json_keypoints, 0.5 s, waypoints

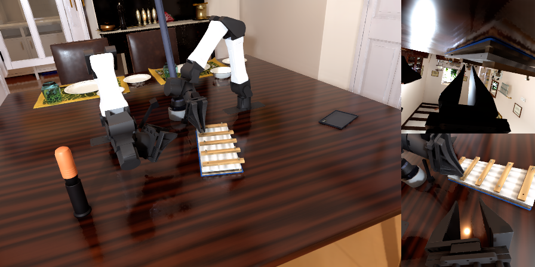R 326 -129 99, -31 81 -50, 94 34 -3, 45. L 248 12 39, 86 3 -51, -4 100 -3, 14. Camera 1188 -324 542, -84 29 -46, 36 93 -7
{"right": {"points": [363.1, -226.3, 158.1, 295.8, -139.7, 99.6, 356.7, -117.8, 97.8]}, "left": {"points": [144.5, 9.2, 99.6, 247.2, 29.2, 38.5, 248.7, -4.7, 39.4]}}

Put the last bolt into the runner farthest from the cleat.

{"left": {"points": [149.8, 18.8, 129.0, 251.9, 41.3, 67.6, 253.8, 7.4, 67.7]}}
